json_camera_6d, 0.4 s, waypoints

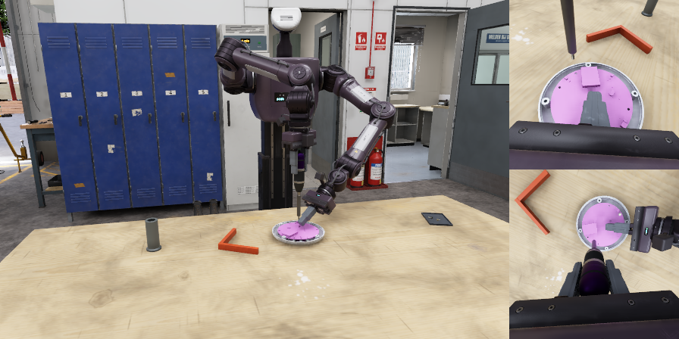R 141 -2 1109, 2 97 24, 75 -17 64, 34. L 164 179 1213, -66 67 -34, -59 -19 79, 0. Base. Camera 1273, -2 -97 -24
{"right": {"position": [0.141, -0.002, 1.109], "rotation": [-0.659, -0.163, 0.734, 0.752, -0.173, 0.636], "gripper": 0.034}, "left": {"position": [0.164, 0.179, 1.213], "rotation": [-0.461, -0.722, -0.516, -0.589, -0.185, 0.786], "gripper": 0.000}, "base": [0.000, 0.000, 0.000]}

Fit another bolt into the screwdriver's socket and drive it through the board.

{"right": {"position": [0.126, 0.034, 1.100], "rotation": [-0.659, -0.162, 0.734, 0.751, -0.169, 0.638], "gripper": 0.000}, "left": {"position": [0.153, 0.188, 1.206], "rotation": [-0.475, -0.709, -0.521, -0.590, -0.183, 0.786], "gripper": 0.000}, "base": [0.000, 0.000, 0.000]}
